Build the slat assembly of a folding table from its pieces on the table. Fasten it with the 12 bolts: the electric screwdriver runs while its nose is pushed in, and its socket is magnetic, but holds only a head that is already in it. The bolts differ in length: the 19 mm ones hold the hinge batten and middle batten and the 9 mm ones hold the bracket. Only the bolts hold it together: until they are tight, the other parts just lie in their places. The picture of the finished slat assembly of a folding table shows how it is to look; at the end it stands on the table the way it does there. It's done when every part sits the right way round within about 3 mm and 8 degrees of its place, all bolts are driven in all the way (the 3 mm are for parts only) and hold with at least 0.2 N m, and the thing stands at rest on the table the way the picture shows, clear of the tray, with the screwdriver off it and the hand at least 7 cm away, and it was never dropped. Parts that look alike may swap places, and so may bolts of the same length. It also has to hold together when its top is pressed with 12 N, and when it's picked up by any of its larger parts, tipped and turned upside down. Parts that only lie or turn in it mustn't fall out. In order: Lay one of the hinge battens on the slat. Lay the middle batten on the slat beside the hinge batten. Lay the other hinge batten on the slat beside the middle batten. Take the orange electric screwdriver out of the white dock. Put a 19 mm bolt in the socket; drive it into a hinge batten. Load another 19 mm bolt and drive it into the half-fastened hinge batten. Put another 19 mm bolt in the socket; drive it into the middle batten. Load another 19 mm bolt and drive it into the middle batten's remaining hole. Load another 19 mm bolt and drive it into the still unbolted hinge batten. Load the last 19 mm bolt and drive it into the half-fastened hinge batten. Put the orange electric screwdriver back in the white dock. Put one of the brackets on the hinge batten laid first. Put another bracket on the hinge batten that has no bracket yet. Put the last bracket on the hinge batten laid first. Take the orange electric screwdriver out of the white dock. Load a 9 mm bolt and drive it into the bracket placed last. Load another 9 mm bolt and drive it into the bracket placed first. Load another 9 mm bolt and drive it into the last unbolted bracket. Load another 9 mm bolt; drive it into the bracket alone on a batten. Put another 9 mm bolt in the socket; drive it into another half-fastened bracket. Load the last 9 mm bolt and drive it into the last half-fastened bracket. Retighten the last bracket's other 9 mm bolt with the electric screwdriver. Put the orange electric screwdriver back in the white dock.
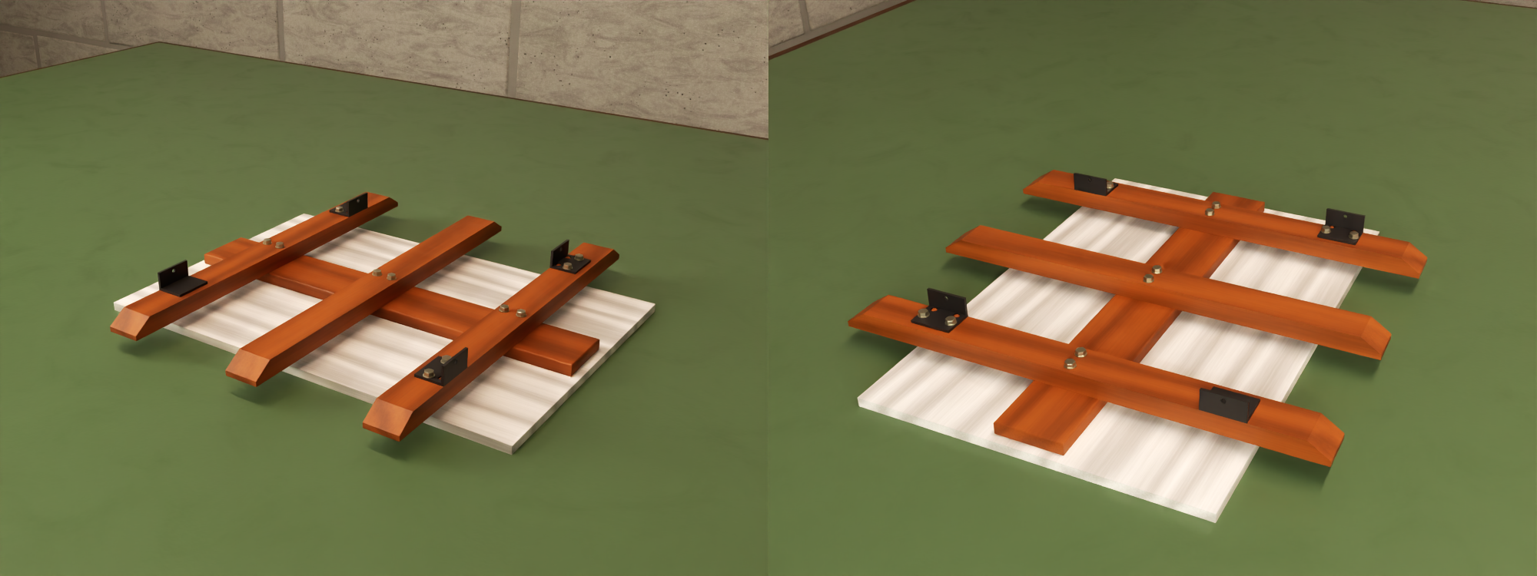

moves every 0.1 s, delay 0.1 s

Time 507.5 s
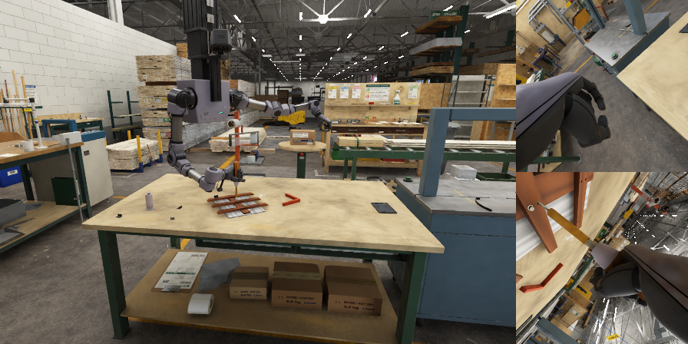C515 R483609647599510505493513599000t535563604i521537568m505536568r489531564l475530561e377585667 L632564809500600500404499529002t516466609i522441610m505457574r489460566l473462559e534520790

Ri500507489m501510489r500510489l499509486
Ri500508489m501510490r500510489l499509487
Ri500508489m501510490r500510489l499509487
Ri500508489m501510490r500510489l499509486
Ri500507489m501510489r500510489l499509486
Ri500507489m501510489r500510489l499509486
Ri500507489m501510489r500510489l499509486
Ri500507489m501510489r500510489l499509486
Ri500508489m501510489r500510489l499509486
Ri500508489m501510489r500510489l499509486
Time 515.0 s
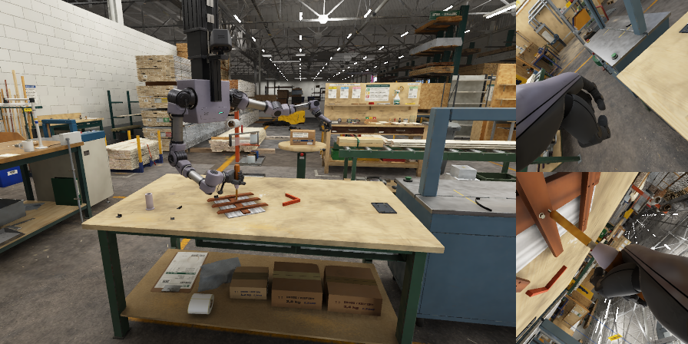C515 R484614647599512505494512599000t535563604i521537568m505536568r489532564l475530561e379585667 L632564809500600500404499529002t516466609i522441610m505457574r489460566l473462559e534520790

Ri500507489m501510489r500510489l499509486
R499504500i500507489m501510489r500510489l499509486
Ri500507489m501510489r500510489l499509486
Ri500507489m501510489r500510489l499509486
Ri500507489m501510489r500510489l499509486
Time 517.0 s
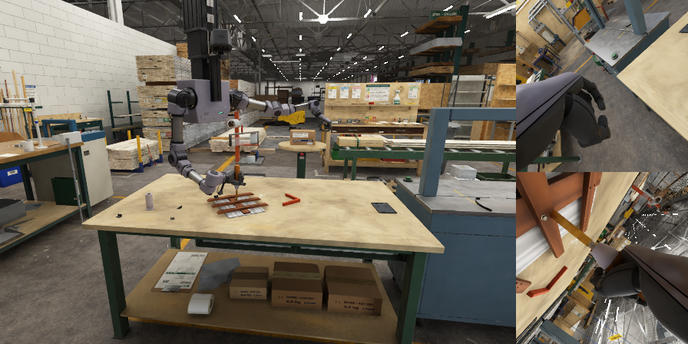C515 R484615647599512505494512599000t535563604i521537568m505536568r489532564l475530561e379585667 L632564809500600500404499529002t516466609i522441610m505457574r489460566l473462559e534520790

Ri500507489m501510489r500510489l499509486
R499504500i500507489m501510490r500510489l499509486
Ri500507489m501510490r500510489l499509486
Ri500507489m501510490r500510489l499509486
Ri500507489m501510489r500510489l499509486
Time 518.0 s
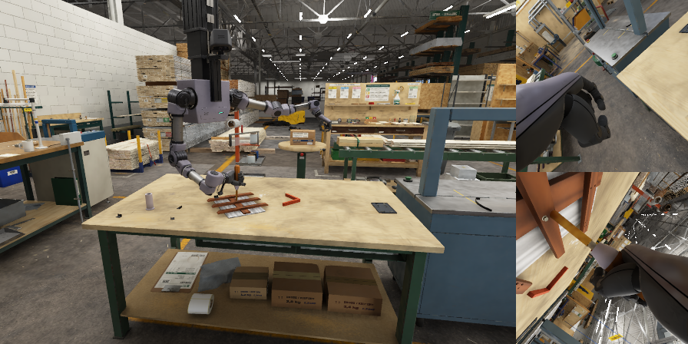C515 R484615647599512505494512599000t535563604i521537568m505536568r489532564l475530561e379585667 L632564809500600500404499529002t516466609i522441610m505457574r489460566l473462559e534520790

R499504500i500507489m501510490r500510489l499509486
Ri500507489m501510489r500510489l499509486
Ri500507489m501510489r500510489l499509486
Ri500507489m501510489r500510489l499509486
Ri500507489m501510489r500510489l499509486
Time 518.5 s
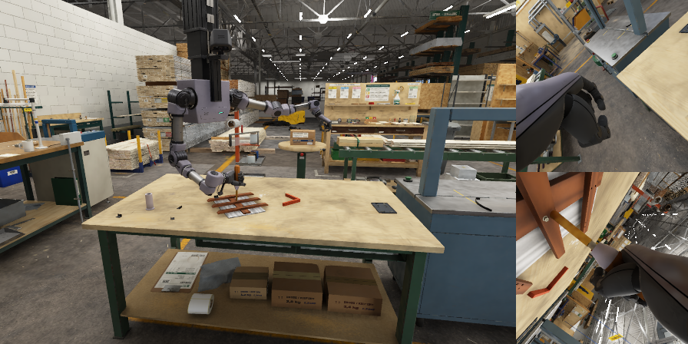C515 R484615647599512505494512599000t535563604i521537568m505536568r489532564l475530561e379585667 L632564809500600500404499529002t516466609i522441610m505457574r489460566l473462559e534520790

Ri500507489m501510489r500509488l499509485
Ri500507489m501510489r500509488l499509485
Ri500507489m501510489r500509488l499509485
Ri500507489m501510489r500510489l499509485
Ri500507489m501510489r500510489l499509485
Ri500507489m501510490r500510489l499509486
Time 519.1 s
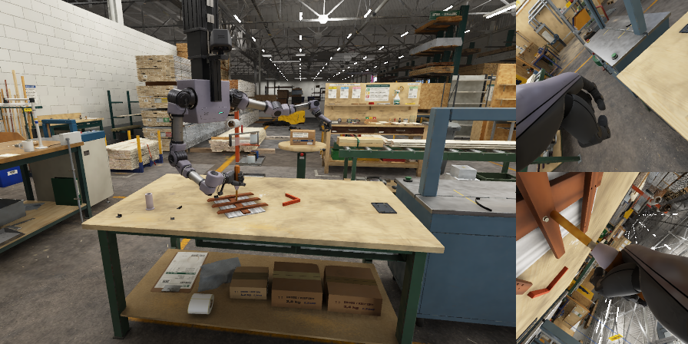C515 R484615647599512505494512599000t535563604i521537568m505536568r489532564l475530561e379585667 L632564809500600500404499529002t516466609i522441610m505457574r489460566l473462559e534520790

Ri500507489m501510490r500510489l499509486
Ri500507489m501510489r500510489l499509486
Ri500507489m501510489r500510489l499509486
Ri500507489m501510489r500510489l499509486
Ri500507489m501510489r500510489l499509486
Ri500507489m501510489r500510489l499509486
R497500502497500497500i500507489m501510489r500510489l499509486
R495496505494500495500i500507489m501510489r500510489l499509486
R493496510490500492500i500507489m501510489r500509489l499509486
R491497513486499490500i500507489m501510489r500509489l499509486
R488499515483499488500i500507489m501510489r500510488l499509485
R487500515483499488500i500507489m501510490r500510488l499509485
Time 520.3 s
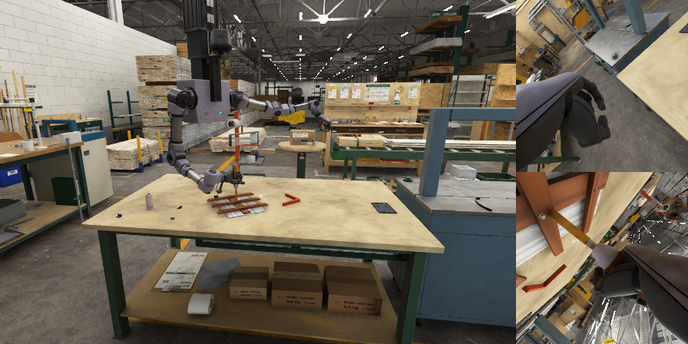C515 R481613650600504504495524597000t535563604i521537568m505536568r489532564l475530561e375584672 L632564809500600500404499529002t516466609i522441610m505457574r489460566l473462559e534520790

R487501515483500488500i500507489m501510490r500510489l499509486
R487501515483500488500i500507489m501510489r500510489l499509486
R490502512485500490500i500507489m501510489r500510489l499509486
R493502508489499493500i500507489m501510489r500510489l499509486
R496500504493499496500i500507489m501510489r500510489l499509486
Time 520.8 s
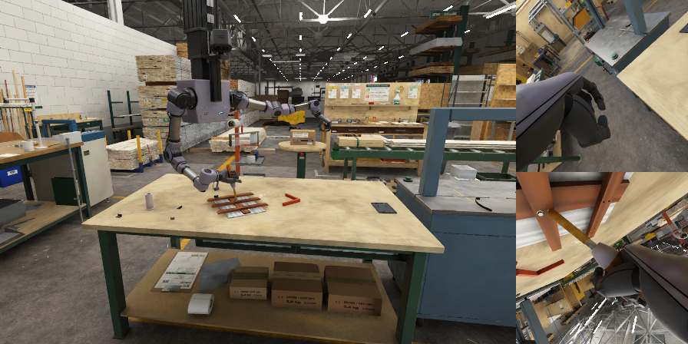C515 R475613658599486505502548587000t535563604i521537569m505536568r489532564l475529561e368582681 L632564809500600501404499529002t516466609i522441610m505457574r489460566l473462559e534520790

R498497502i500507489m501510489r500510488l499509486
R498494501i500507489m501510489r500509488l499509486
R498492502i500507489m501510489r500510489l499509486
R498494503i500507489m501510489r500510489l499509486
R499497502i500507489m501510489r500510489l499509486
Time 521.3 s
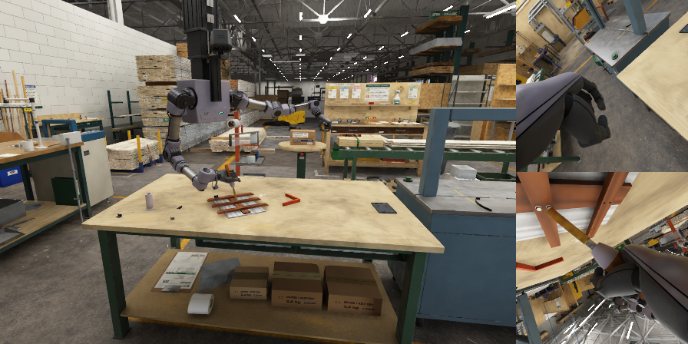C515 R473611660598482507504553585000t535563604i521537568m505536568r489531564l475530561e366581684 L632564809500600500404499529002t516466609i522441610m505457574r489460566l473462559e534520790

Ri500507489m501510489r500510489l499509486
Ri500507489m501510490r500510489l499509486
Ri500507489m501510490r500510489l499509486
Ri500507489m501510490r500510489l499509486
Ri500507489m501510489r500510489l499509486
Ri500507489m501510489r500510489l499509486
Ri500507489m501510489r500510489l499509486
Ri500507489m501510489r500510489l499509486
Ri500507489m501510489r500510489l499509486
Ri500507489m501510489r500510489l499509486
Ri500507489m501510490r500510489l499509486
Ri500507489m501510490r500510489l499509486
Ri500507489m501510490r500510489l499509486
Ri500507489m501510489r500510489l499509486
Ri500507489m501510489r500510489l499509486
Ri500507489m501510489r500510489l499509486
Ri500507489m501510489r500510489l499509486
Ri500507489m501510489r500510489l499509486
Ri500507489m501510489r500510489l499509486
Ri500507489m501510490r500510489l499509486
Ri500507489m501510490r500510488l499509486
Ri500507489m501510490r500509488l499509486
Ri500507489m501510489r500510489l499509486
Ri500507489m501510489r500510489l499509486
Ri500507489m501510489r500510489l499509486
Ri500507489m501510489r500510489l499509486
Ri500507489m501510489r500510489l499509486
Ri500507489m501510490r500510489l499509486
Ri500507489m501510490r500510489l499509486
Ri500507489m501510490r500510489l499509486
Ri500507489m501510489r500510489l499509486
Ri500507489m501510489r500510489l499509486
Ri500507489m501510489r500510489l499509486
Ri500507489m501510489r500510489l499509486
Ri500507489m501510489r500510489l499509486
Ri500507489m501510489r500510489l499509486
Ri500507489m501510490r500510489l499509486
Ri500507489m501510490r500510489l499509486
Ri500507489m501510490r500510489l499509486
R500497500i500507488m501510489r500510489l499509486
R500486500i500507488m501510489r500510489l499509486
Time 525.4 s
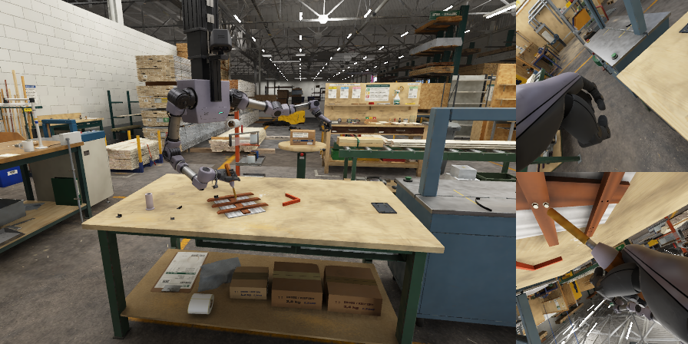C515 R473610661598482507504553584000t535563604i521537568m505536568r489532564l475530561e366581684 L632564809500600500404499529002t516466609i522441610m505457574r489460566l473462559e534520790

R501473500499500499500i500507489m501510489r500510489l499509486
R507460498497498497500i500507489m501510490r500510489l499509486
R513452495495496494500i500507489m501510490r500510489l499509486
R518449492494495492500i500507489m501510490r500510489l499509486
R519450491494495491500i500507489m501510489r500510489l499509486
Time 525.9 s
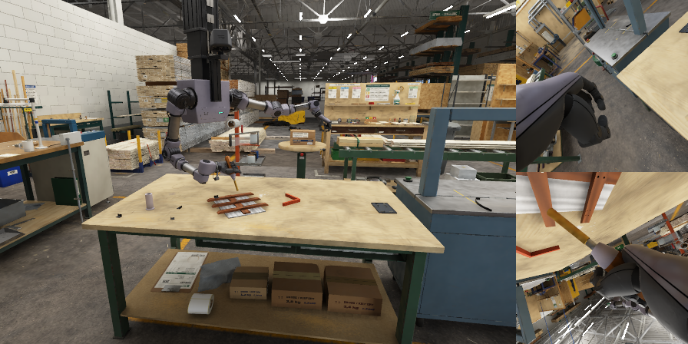C515 R475596660597478510504556583000t535563604i521537568m505536568r489532564l475530561e366581684 L632564809500600501404499529002t516466609i522441610m505457574r489460566l473462559e534520790

R518451490493494491500i500507489m501510489r500510489l499509486
R517453489493494491500i500507489m501510489r500510489l499509486
R518451488493494490500i500507489m501510490r500510489l499509486
R520450489493495490500i500507489m501510490r500510489l499509486
R521449488493495491500i500507489m501510490r500510489l499509486
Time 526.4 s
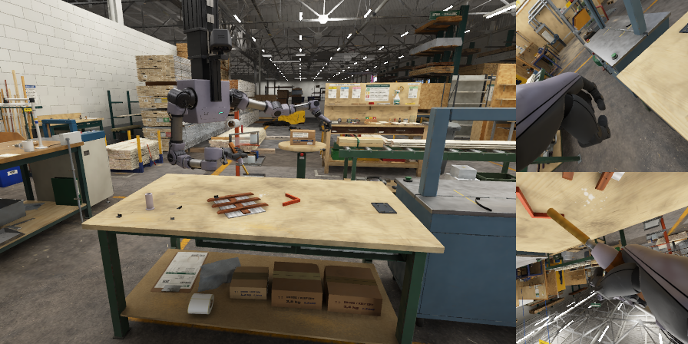C515 R484570656591464523507565576000t535563604i521537568m505536568r489532564l475530561e377585674 L632564809500600501404499529002t516466609i522441610m505457574r489460566l473462559e534520790

R521448487493495491500i500507489m501510489r500510489l499509486
R519450488493495491500i500507489m501510489r500509489l499509486
R519450490493495491500i500507489m501510490r500509489l499509486
R519450490494494491500i500507489m501510490r500510489l499509486
R520448488493494490500i500507489m501510490r500510489l499509486
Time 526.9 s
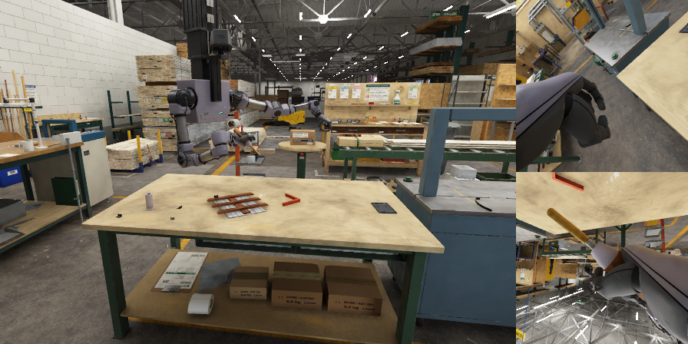C515 R494544650581453535512572568000t535563604i521537568m505536568r489532564l475530561e397585660 L632564809500600501404499529002t516466609i522441610m505457574r489460566l473462559e534520790

R519450488493495490500i500507489m501510490r500510489l499509486
R519450490493495491500i500507489m501510490r500510489l499509486
R520449491493495491500i500507489m501510489r500510489l499509486
R521446491493495491500i500507489m501510489r500509489l499509486
R520449490493495491500i500507489m501510489r500509489l499509486
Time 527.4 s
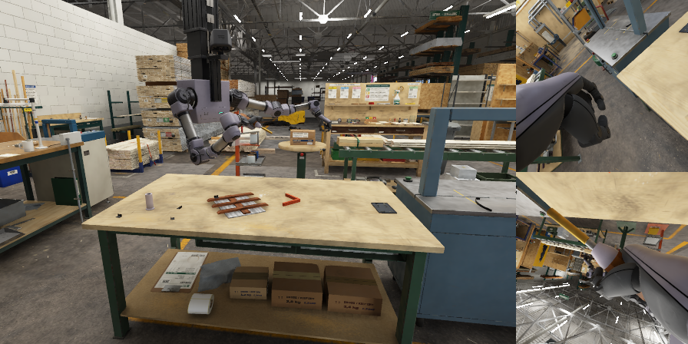C515 R503518646567445549518577561000t535563604i521537568m505536568r489532564l475530561e419576645 L632564809500600501404499529002t516466609i522441610m505457574r489460566l473462559e534520790

R518452489493495491500i500507489m501510490r500510489l499509486
R519451488493495491500i500507489m501510490r500510489l499509486
R521450488493496491500i500507489m501510490r500510489l499509486
R520448489493496491500i500507489m501510490r500510489l499509486
R519451491493496491500i500507489m501510490r500510489l499509486
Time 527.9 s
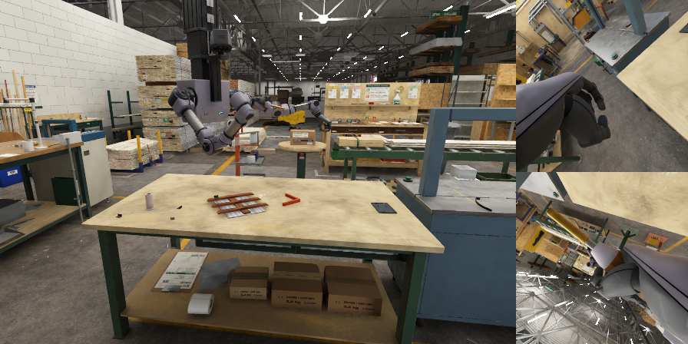C515 R513493640553441562526580554000t535563604i521537568m505536568r489532564l475530561e439558631 L632564809500600501404499529002t516466609i522441610m505457574r489460566l473462559e534520790

R517457493494496492500i500507489m501510490r500510489l499509486
R514467495496497494500i500507489m501510490r500509489l499509486
R508480497498498497500i500507489m501510489r500509489l499509486
R503492499499500499500i500507489m501510489r500510489l499509486
Ri500507489m501510489r500510489l499509486
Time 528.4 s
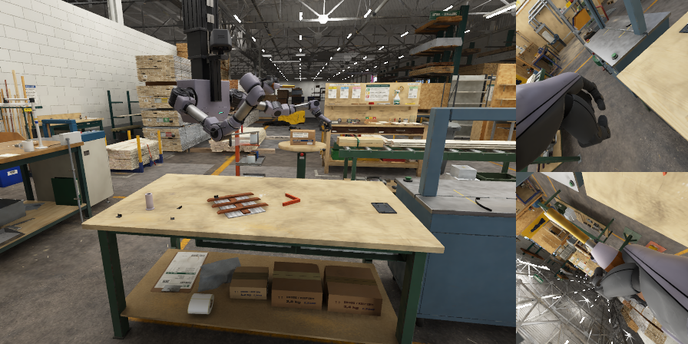C515 R520473637540441570533581549000t535563604i521537568m505536568r489532564l475530561e450540624 L632564809500600501404499529002t516466609i522441610m505457574r489460566l473462559e534520790

R500500500i500507489m501510490r500510489l499509486
Ri500507489m501510490r500510489l499509486
Ri500507489m501510490r500510489l499509486
Ri500507489m501510490r500510489l499509486 B503501495
Ri500507489m501510490r500510489l499509486 B511503484
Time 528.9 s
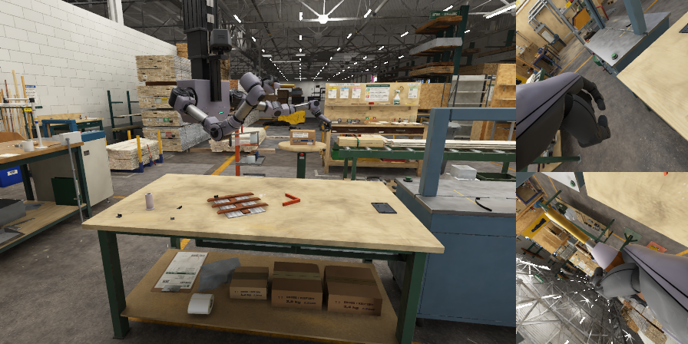C515 R520473637541441570534581549000t535563604i521537568m505536568r489532564l475530561e449540624 L632564809500600501404499529002t516466609i522441610m505457574r489460566l473462559e534520790

Ri500507489m501510490r500509489l499509486 B520505470
Ri500507489m501510490r500509489l499509486 B530507457
Ri500507489m501510489r500510489l499509486 B538508445
Ri500507489m501510489r500510489l499509486 B545509435
Ri500507489m501510489r500510489l499509486 B550510428
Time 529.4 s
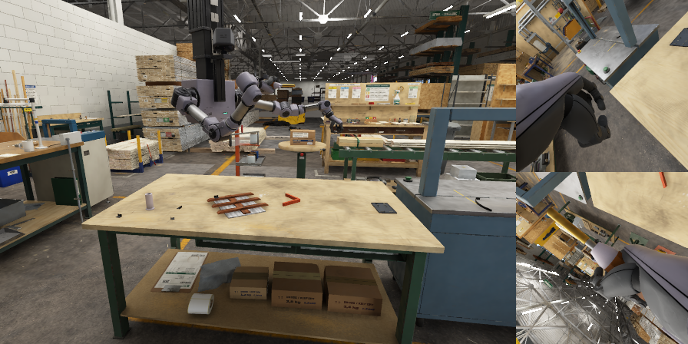C515 R520474621548441564539581545000t535563604i521537568m505536568r489532564l475530561e449540616 L651564779500600501408499540002t516466609i522441610m505457574r489460566l473462559e551520771

R501498499499499500500i500507489m501510490r501510489l499509486 B553511424
Ri500507489m501510490r501510489l499509486 B555511421
Ri500507489m501510490r501510489l499509486 B555510420
Ri500507489m501510490r501510489l499509486 B554510421
Ri500507489m501510490r501510489l499509486 B550510427
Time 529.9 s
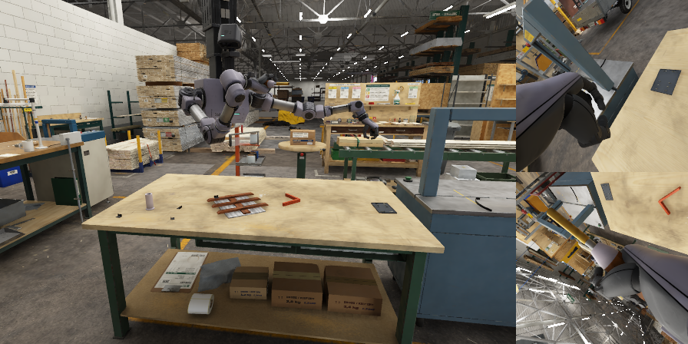C515 R514473581564441550550581532000t535563604i521537568m505536568r489532564l475530561e444540595 L683564697500600501422499563002t516466609i522441610m505457574r489460566l473462559e584519716

Ri500507489m501510490r501510489l499509486 B545509435
R500500501i500507489m501510490r501509489l499509486 B539508443
Ri500507489m501510489r501509489l499509486 B531507454
Ri500508489m501510489r501510489l499509486 B522505467
Ri500508489m501510489r501510489l499509486 B512502481
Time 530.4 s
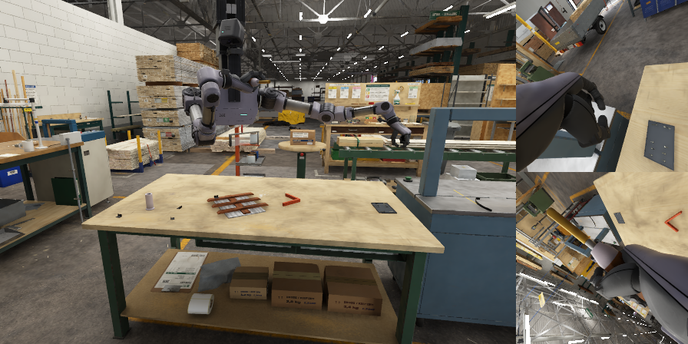C515 R500473550573441534555581520000t535563604i521537568m505536568r489532564l475530561e435540580 L691564625500600501438499579002t516466609i522441610m505457574r489460566l473462559e599520667

Ri500508489m501510490r501510489l499509486
Ri500507490m501510490r501510489l499509486
Ri500507490m501510490r501510489l499509486
Ri500507489m501510490r501509489l499509486
Ri500507489m501510489r501509489l499509486
